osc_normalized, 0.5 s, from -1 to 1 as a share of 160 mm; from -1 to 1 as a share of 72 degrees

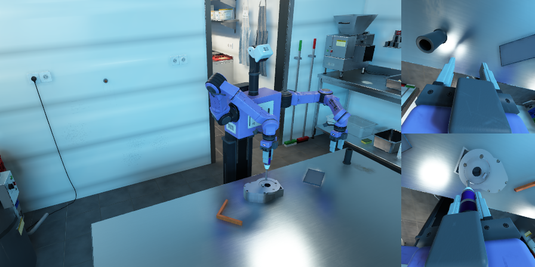R 410 -178 197, 0 0 -100, 38 -93 0, 35. L 449 330 126, 0 0 -100, 0 -100 0, 60. Base. Camera 1367 -1051 964, -81 41 -43, 47 88 -5

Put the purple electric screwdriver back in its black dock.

[0.078, -0.002, 0.206, -0.002, -0.001, -0.015, 0.47, 0.000, 0.000, 0.000, 0.000, 0.000, 0.000, -0.27, 0.000, 0.000, 0.000]
